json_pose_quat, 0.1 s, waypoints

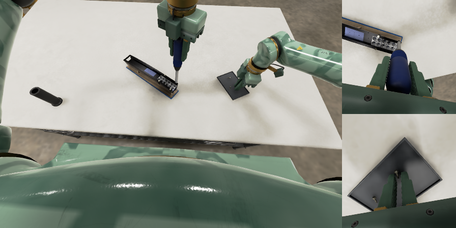R 513 -302 15, 0 1 -100, -100 7 0, 10. L 480 0 216, 0 0 -100, -50 -87 0, 32. Base. Camera 163 4 490, 36 2 -93, 7 -100 0
{"right": {"position": [0.513, -0.302, 0.015], "rotation": [0.002, -0.682, 0.732, 0.003], "gripper": 0.010}, "left": {"position": [0.480, 0.000, 0.216], "rotation": [0.000, 0.966, -0.260, 0.001], "gripper": 0.032}, "base": [0.000, 0.000, 0.000]}

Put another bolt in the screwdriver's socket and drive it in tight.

{"right": {"position": [0.513, -0.302, 0.014], "rotation": [0.000, -0.683, 0.730, 0.004]}, "left": {"position": [0.480, 0.000, 0.213], "rotation": [0.000, 0.964, -0.264, -0.002], "gripper": 0.000}, "base": [0.000, -0.001, 0.000]}
